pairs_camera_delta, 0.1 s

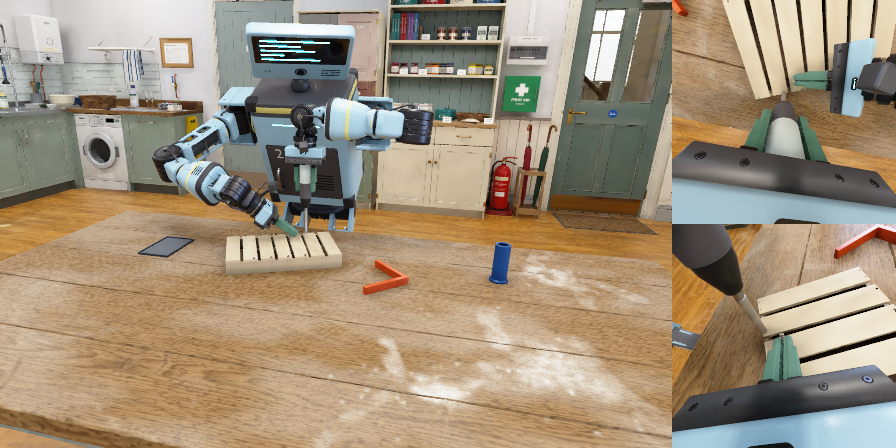R -129 24 1342, 77 57 28, 12 31 -94, 2. L -91 -110 1332, -2 95 31, -97 -9 21, 35. Base. Camera 491, 2 -95 -31

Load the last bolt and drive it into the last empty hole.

R: position x=+0 y=+2 z=+2 rotation rx=+0.1 ry=-0.2 rz=+0.2 grip=-2 | L: position x=+0 y=-4 z=-1 rotation rx=+0.1 ry=+0.1 rz=+0.0 grip=-10 | base forward=+0 left=+0 turn_left=+0.0
